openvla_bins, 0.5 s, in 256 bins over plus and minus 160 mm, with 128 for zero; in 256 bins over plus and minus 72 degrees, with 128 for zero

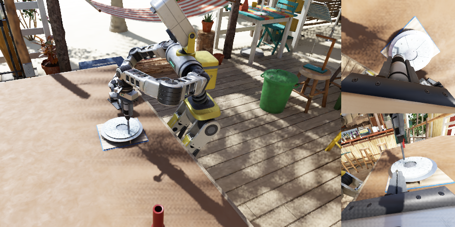R -267 -43 1473, 40 62 -68, -91 20 -36, 2. L -210 -8 1256, -4 83 55, -81 -35 47, 33. Base. Camera 873, 4 -83 -55

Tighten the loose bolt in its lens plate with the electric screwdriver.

128 128 128 128 128 128 1 128 128 128 128 128 128 54 128 128 128
